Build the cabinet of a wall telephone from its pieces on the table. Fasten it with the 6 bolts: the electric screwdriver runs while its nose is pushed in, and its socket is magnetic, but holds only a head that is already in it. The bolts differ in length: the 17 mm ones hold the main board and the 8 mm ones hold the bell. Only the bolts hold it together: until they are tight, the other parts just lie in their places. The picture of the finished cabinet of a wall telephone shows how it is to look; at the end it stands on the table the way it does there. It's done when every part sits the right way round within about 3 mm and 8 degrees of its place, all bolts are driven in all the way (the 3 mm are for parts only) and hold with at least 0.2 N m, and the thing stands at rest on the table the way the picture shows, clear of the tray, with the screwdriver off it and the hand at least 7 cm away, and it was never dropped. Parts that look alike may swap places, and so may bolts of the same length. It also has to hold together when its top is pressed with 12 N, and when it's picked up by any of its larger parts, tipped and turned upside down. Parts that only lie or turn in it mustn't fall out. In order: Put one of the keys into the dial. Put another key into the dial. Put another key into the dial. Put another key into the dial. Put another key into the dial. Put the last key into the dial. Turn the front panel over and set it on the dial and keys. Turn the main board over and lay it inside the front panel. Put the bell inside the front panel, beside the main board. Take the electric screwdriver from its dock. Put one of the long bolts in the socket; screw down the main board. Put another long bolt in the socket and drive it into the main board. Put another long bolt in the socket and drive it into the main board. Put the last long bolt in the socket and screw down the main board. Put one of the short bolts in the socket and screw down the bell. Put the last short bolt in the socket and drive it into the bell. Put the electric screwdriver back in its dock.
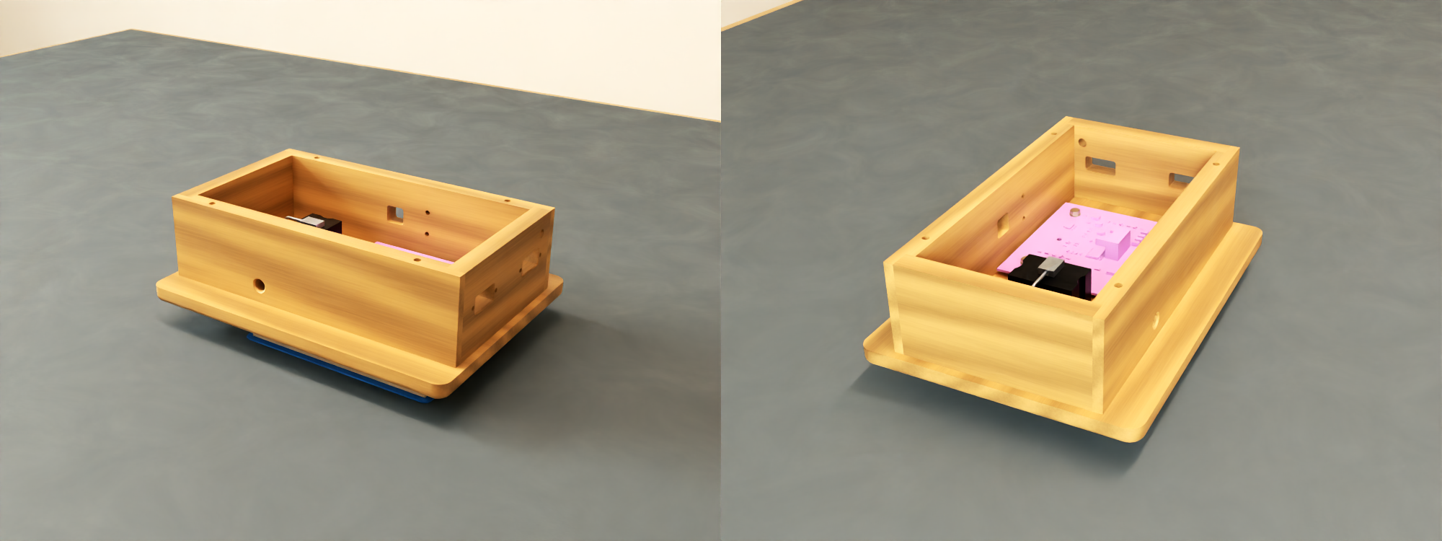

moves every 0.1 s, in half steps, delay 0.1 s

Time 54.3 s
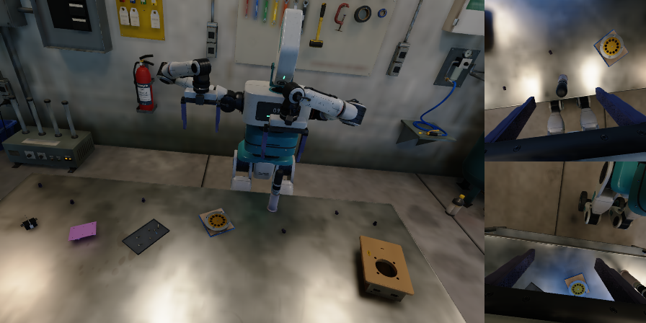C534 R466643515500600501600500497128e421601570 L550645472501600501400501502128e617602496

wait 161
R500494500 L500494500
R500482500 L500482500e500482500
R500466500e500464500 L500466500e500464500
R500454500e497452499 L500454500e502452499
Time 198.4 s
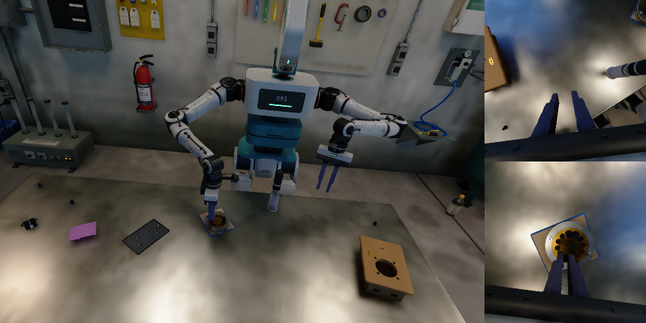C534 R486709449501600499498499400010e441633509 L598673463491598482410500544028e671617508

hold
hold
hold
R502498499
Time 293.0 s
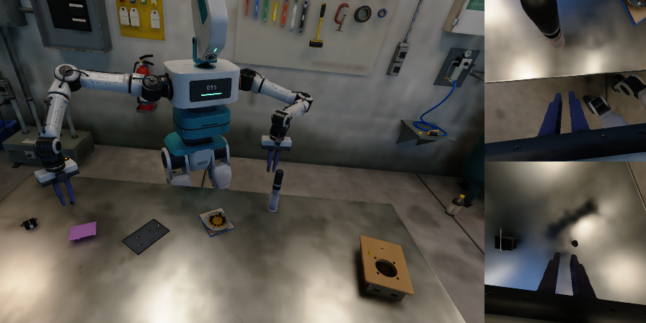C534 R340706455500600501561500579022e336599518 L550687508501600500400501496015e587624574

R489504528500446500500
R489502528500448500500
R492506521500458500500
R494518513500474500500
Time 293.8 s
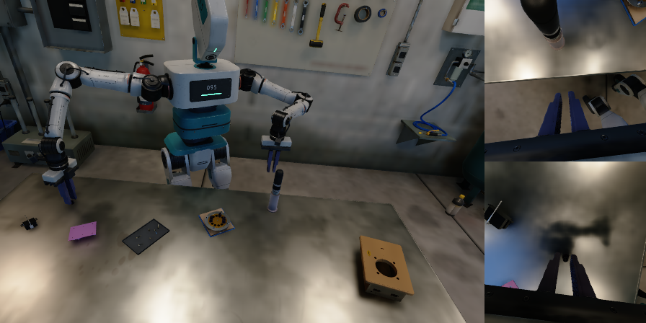C534 R338712463499600500517500599022e335597521 L550687508501600500400501496015e587624574

R500504500500500500478
hold
hold
hold
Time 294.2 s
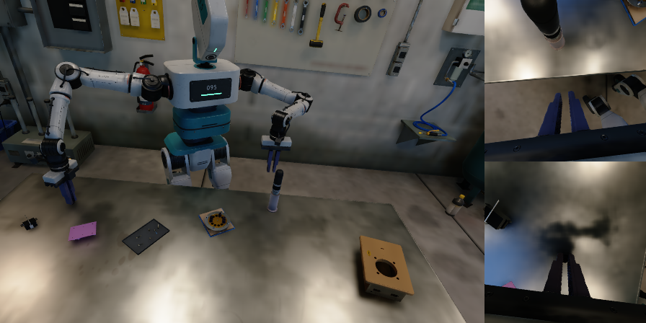C534 R338713463499600500517500599010e335597521 L550687508501600500400501496015e587624574

hold
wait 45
R500494500
R503474501
R519462500502496499500
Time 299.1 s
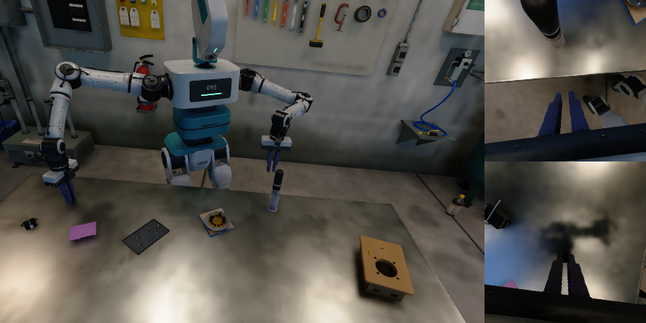C534 R338712462499600500517500599010e335597521 L550687508501600500400501496015e587624574

R555470493502486499500
R587484487500480500500
R599492484500478500500e503514479
R602492485500478500500
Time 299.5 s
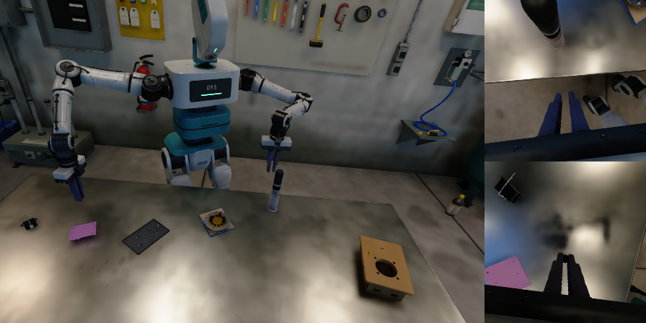C534 R352706461499600500506500600010e335596522 L550687508501600500400501496015e587624574

R602492489500478500500
R603494494502478499500
R603496491501478497500
R603498486499478498500
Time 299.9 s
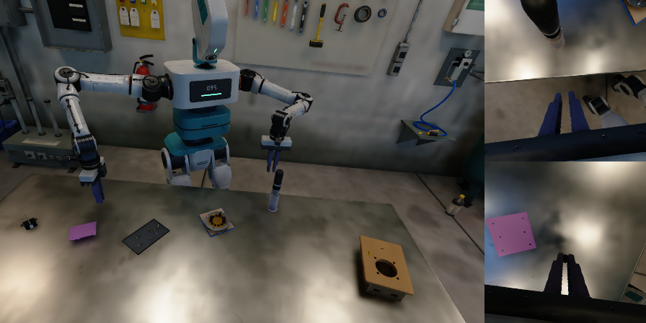C534 R377704458500600500487500599010e337602512 L550686508501600500400501496015e587625574

R602496485500476500500
R601494488500476500500
R600494489499478498500
R600494489499478498500
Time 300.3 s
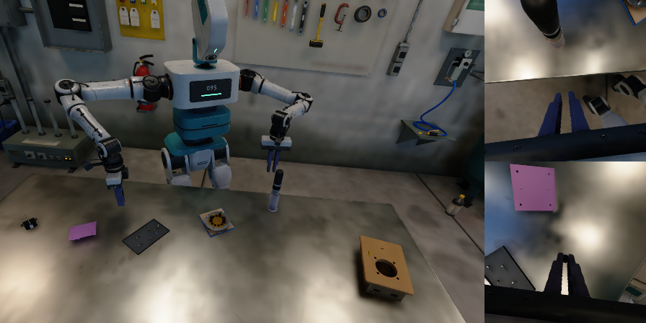C534 R399703455500600500470500595010e343610499 L550687508501600500400501496015e587625574

R600494489500478500500
R598494487500478500500
R598494482499478498500
R598494482499478498500e566530439
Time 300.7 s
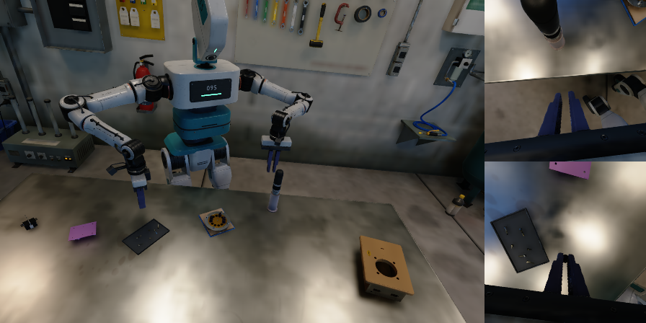C534 R418702452500600500456500590010e351617488 L550687508501600500400501496015e587625574

R597492485500478500500
R600488486500478500500
R602492485499478498500
R602496482499476498500
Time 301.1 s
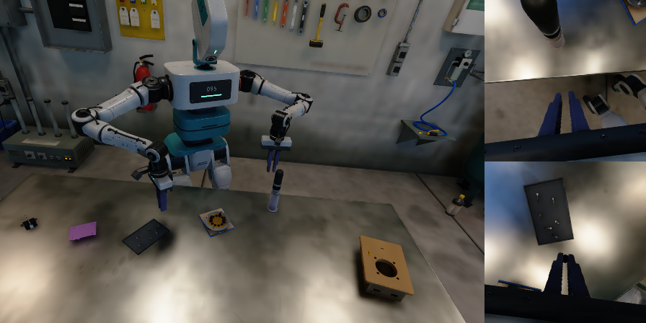C534 R443700448500600500439500580010e371625473 L550686508501600500400501496015e587625574

R602498482500476500500
R601498483497478499500
R599496484497478499500
R598494487499478498500
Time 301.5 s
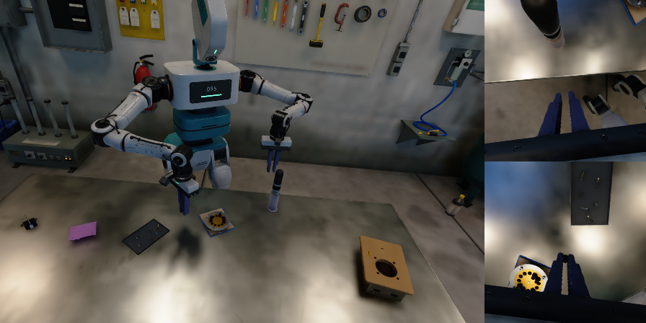C534 R462699445500600500428500569010e387628467 L550687508501600500400501496015e587625574

R601494488499478498500
R598500490499478498500
R585506491497480499500
R566514491497486499500
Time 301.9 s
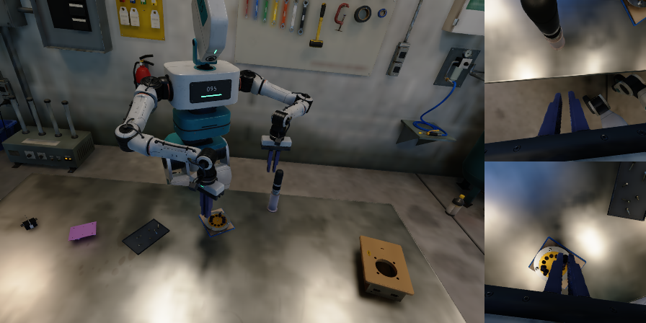C534 R486699442499600500416500555010e413629464 L550687508501600500400501496015e587625574

R537526495499492498500
R515530498
R503520498
hold
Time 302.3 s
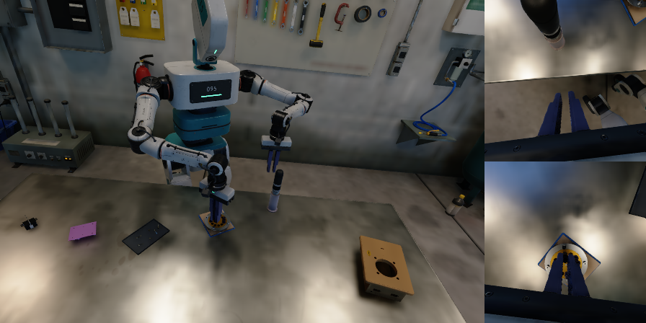C534 R491704441500600500414500552010e419631465 L550687508501600500400501496015e587625574

R500500500
hold
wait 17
R500502500
R502504499
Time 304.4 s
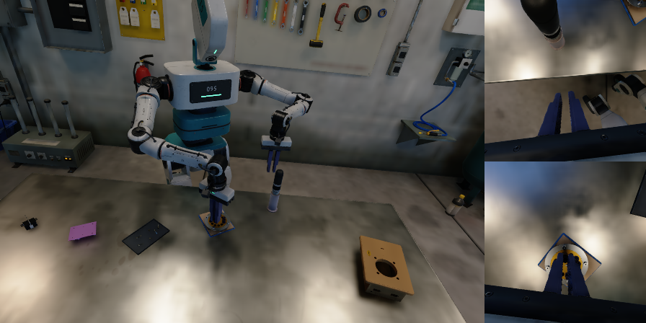C534 R491704441500600499414500552010e419631465 L550687508501600500400501496015e587625574

R502508499501500502500
R500512500
R497514499
R497512499
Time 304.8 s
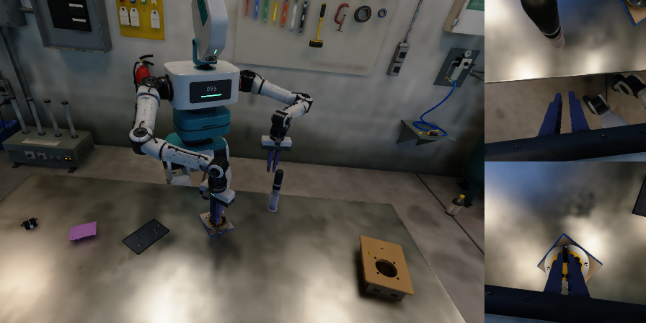C534 R491706441499600500414500552010e420632465 L550687508501600500400501496015e587625574

R499508498
R499506498
R500504500
R500504500
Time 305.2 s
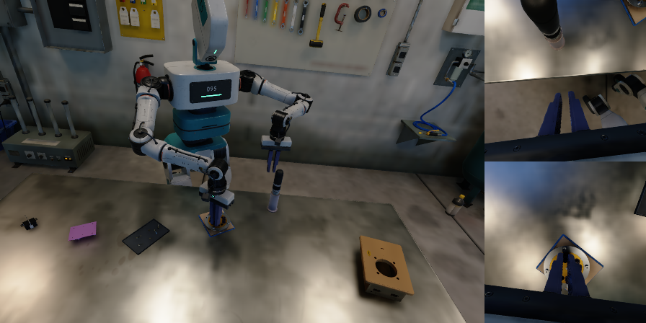C534 R491708441499600500414500552010e420633465 L550687508501600500400501496015e587625574

R500506500
R500508500
R500506500
hold
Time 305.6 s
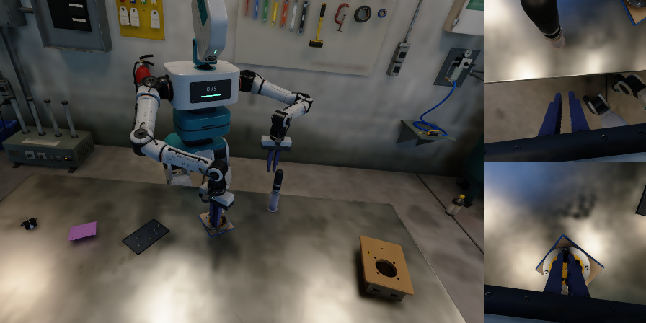C534 R491709441499600500414500552010e420634465 L550687508501600500400501496015e587625574

hold
hold
hold
hold
R500500500500500500515
R500500500500500500505
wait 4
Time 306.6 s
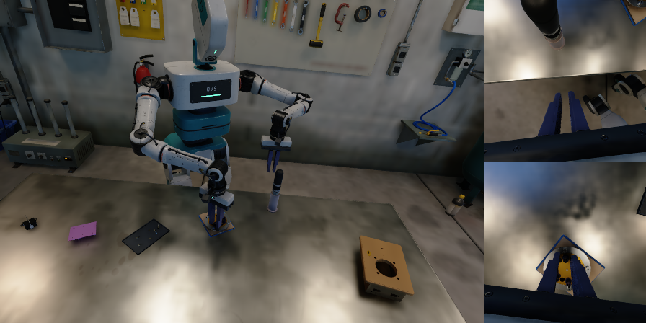C534 R491709441500600500414500552024e420634465 L550687508501600500400501496015e587625574

hold
R500486500
R502468499
R502460499
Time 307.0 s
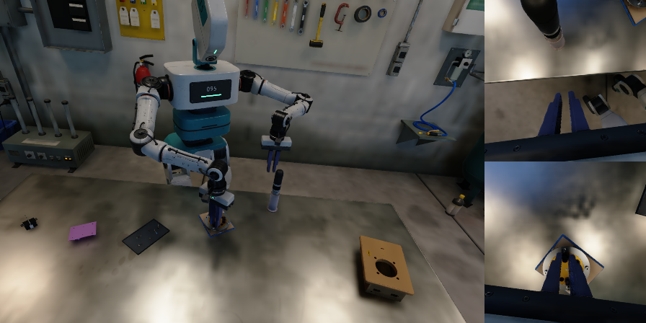C534 R491707441500600500414500552015e420632465 L550687508501600500400501496015e587625574

R498466501
R498480501
hold
hold
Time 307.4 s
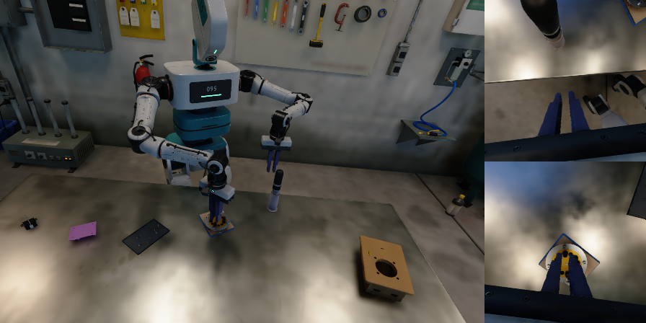C534 R491701441500600500414500552015e419630464 L550687508501600500400501496015e587625574

hold
hold
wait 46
R497486502
R494468506
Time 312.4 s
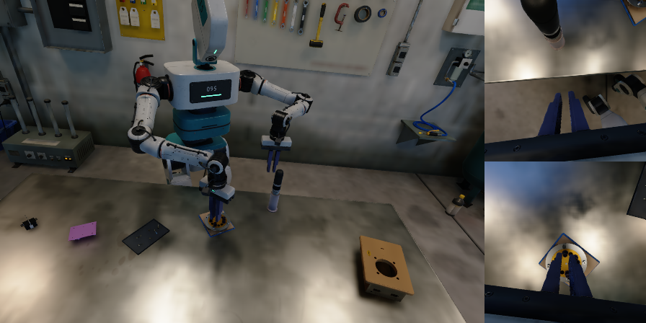C534 R490700441499600500414500552015e419630464 L550687508501600500400501496015e587625574

R480458520
R457458540
R442462554
R437470561e428488499
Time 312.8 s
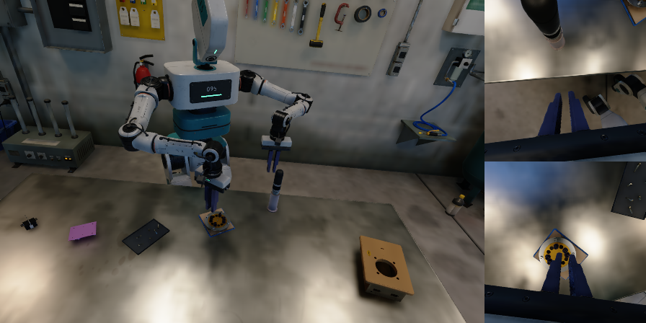C534 R484692447500600499414500552015e412628463 L550687508501600500400501496015e587625574

R439478560
R444482553
R453486542
R463490531
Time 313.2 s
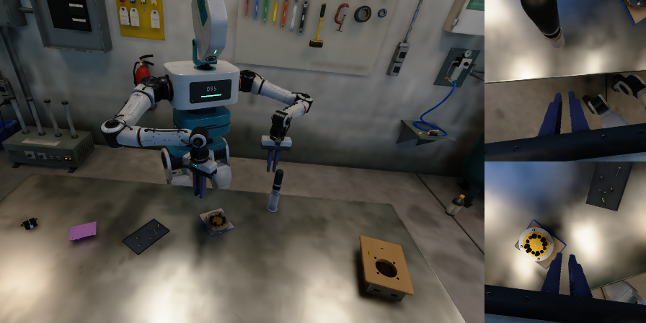C534 R470687460500600499414501552015e395626464 L550687508501600500400501496015e587625574

R479494518
R491498508
R498500501
hold
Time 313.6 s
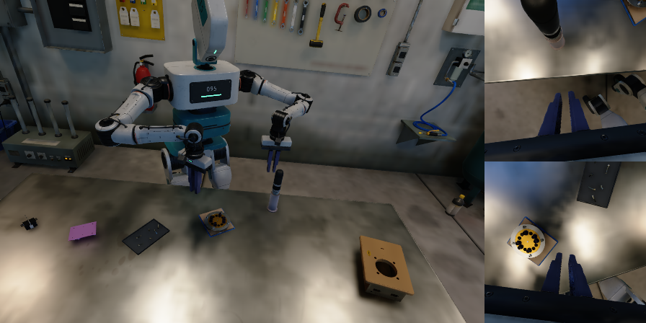C534 R468686463500600500414500552015e392626465 L550687508501600500400501496015e587625574

hold
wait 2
R503500501500498500500 L502500503 B500500505
R511500502500496500500 L506500510500498500500 B500500514
R524500504500494500500 L515500519500494500500 B500500525
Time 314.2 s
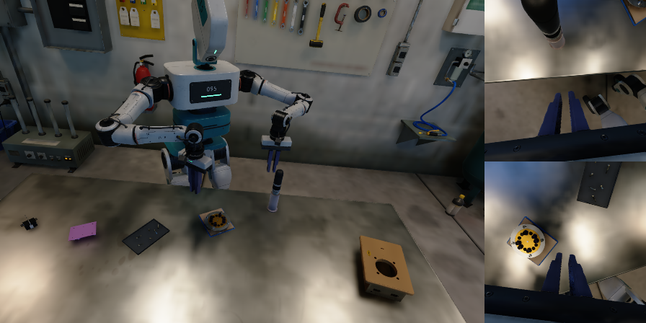C534 R468686463500600500414500551015e393626464 L551686509501600500400501495015e587625575

R531500504500494500500 L519500526500492500500 B500500534
R532500506500492500500 L518500529500492500500 B500500542
R530500507500492500500 L516500528500492500500 B500500550
R530500509500492500500 L513500527500492500500 B500500557
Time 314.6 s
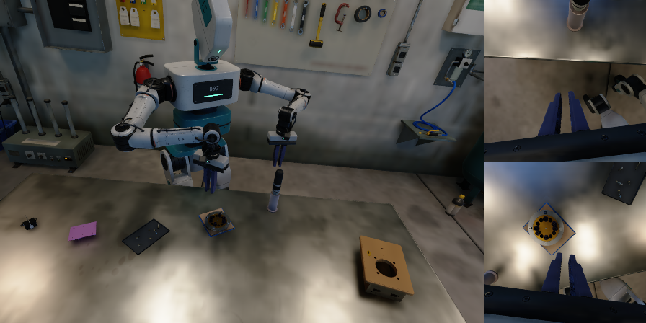C534 R485686466499600500407499538015e411626458 L560686524501600500402501480015e588625594

R528500511499494498500 L512500526500494500500 B500500564
R524498508499494498500 L509500525500494500500 B500500569
R520498509500494500500 L507500522500494500500 B500500574
R516500511500496500500 L505500518501496502500 B500500577
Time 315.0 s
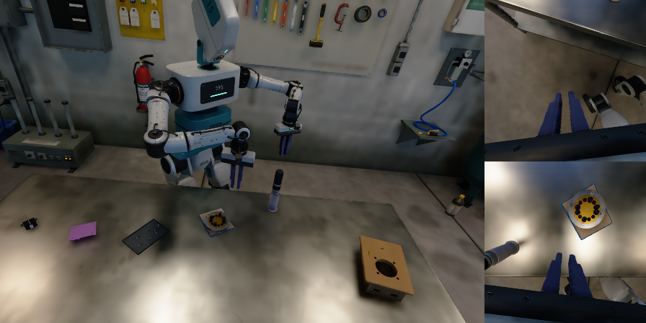C534 R512686476500600500401500514015e441627453 L570686551501600500410501457015e582624626

R513500509500496500500 L502502515501496502500 B500500579
R509500506 L499500510 B500500580
R503500505 L499500506500498500500 B500500580
R501500502499500498500 L499500503 B500500578
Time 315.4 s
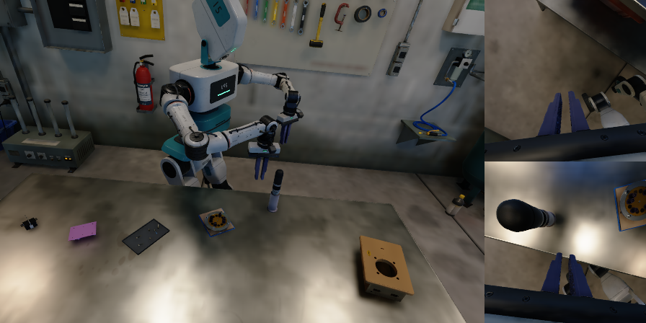C534 R538686495499600500401499487015e475627455 L574687582500600500424500435015e566624658

R499500498 L499500498 B500500575
R497500495 L500500493500502500500 B500500572
R495500492500502500500 L502500489 B500500568
R492500488500504500500 L504500488502504499500 B500500562
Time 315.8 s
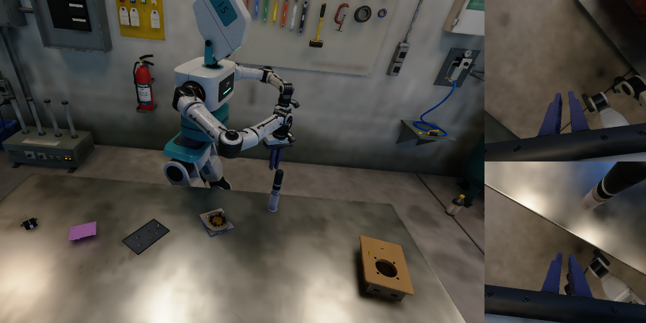C534 R555686516500600500407500464015e503627462 L570687609500600500442500419015e545624681

R489500483500506500500 L506500484502506499500 B500500555
R489500479500506500500 L508500479500506500500 B500500547
R489500476500506500500 L510500475500506500500 B500500539
R488500474500506500500e482492476 L511500472500506500500 B500500531
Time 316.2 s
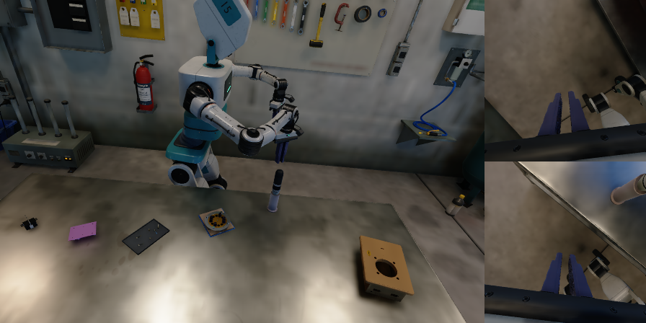C534 R563686530500600499412499452015e520627469 L565687625501600500453501412015e530625692

R487500473500508500500 L512500474500506500500 B500500521
R486500471500508500500 L512498471500508500500e523496476 B500500511
R487500468500508500500 L515498467500510500500 B501500504
R489502471500508500500 L512500471500508500500 B506500500
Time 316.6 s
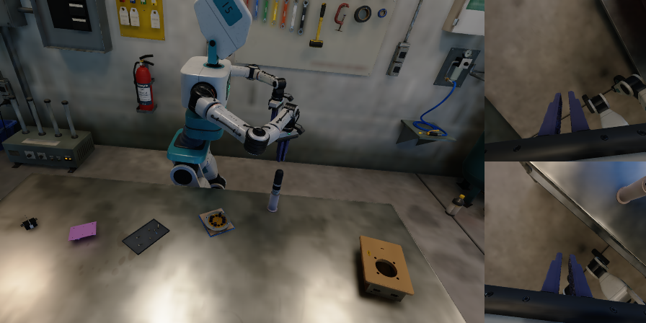C534 R563686532500600499413499451015e523625468 L564687626500600500455500411015e526625692

R492502479 L509502480500504500500 B513500500
R496500490500502500500 L506502491500502500500 B521500500
L503502498 B529500501
B536500501
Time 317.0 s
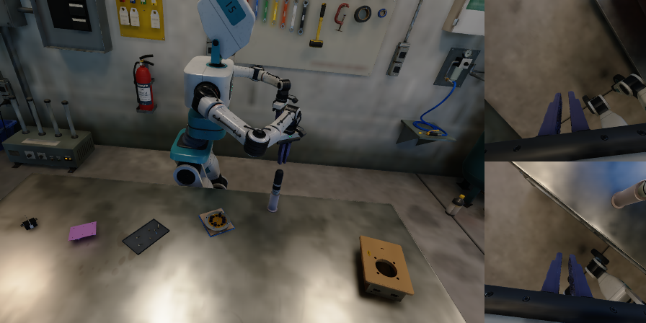C534 R566686527500600499411500454015e525625464 L571687622500600500451501413015e535625688

B542500501
B547500501
B552500501
B557500502
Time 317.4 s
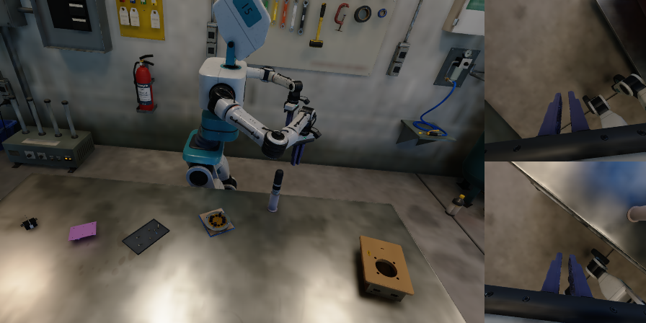C534 R584686527500600499411500454015e543625464 L589687621501600500451501413015e552625687

L501500502 B562500502
B565500502
L500500500 B568500501
B569500501
